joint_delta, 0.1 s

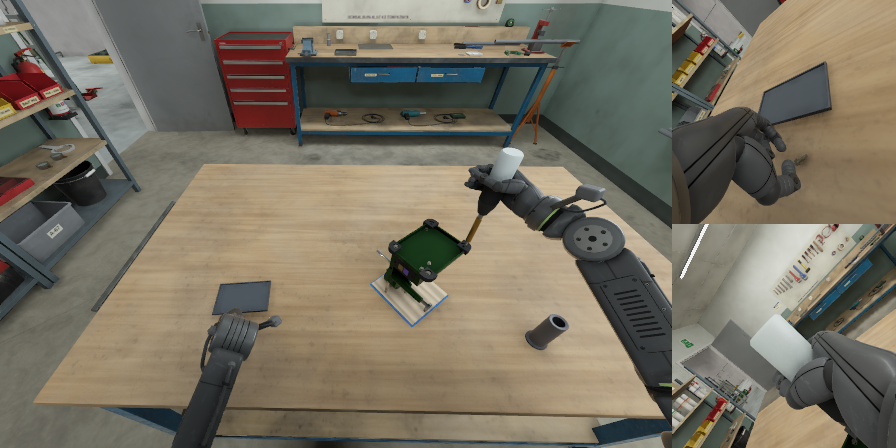R joints 13 49 0 108 96 -28 52, 563 -263 390, 34 94 3, 94 -34 4, 0, tips 15 43 98, 17 45 104, 4 35 100, -11 40 102, -24 56 92. L joints -9 8 -11 115 -22 -81 49, 420 230 20, 0 0 -100, -80 -60 0, 5, tips 15 -27 90, 15 -53 92, 6 -36 61, -8 -34 53, -18 -33 48. Torso joints 756. Base. Camera 135 -2 671, 72 0 -69, 0 -100 0

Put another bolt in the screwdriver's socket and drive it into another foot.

R501503498501497500504500t507525482i499472483m500500499r500499500l500500500 L499497504502498500494501t500500500i500500500m499500501r500500501l501500502 B500500500
